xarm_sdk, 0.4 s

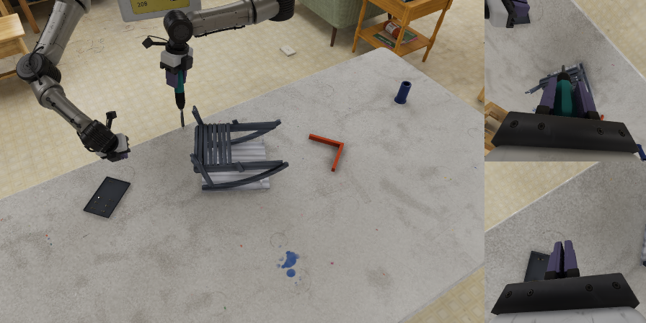R 539 -232 106, -36 21 -91, 10 98 19, 3. L 479 -7 319, 9 -20 -98, -67 71 -21, 30. Base. Camera 1458 -31 1064, -62 14 -77, 25 97 -2
right.set_servo_cartesian([538.8, -231.8, 105.6, 168.0, -21.9, 178.9])
right.set_gripper_position(31)
left.set_servo_cartesian([479.5, -7.4, 318.6, -167.9, -3.8, -137.2])
left.set_gripper_position(271)
base.move(0.0, 0.0, 0.0)

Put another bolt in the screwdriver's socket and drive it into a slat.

right.set_servo_cartesian([559.6, -259.9, 88.0, 171.2, -5.1, 201.3])
right.set_gripper_position(67)
left.set_servo_cartesian([517.3, 66.4, 339.7, -175.1, -7.6, -116.9])
left.set_gripper_position(2)
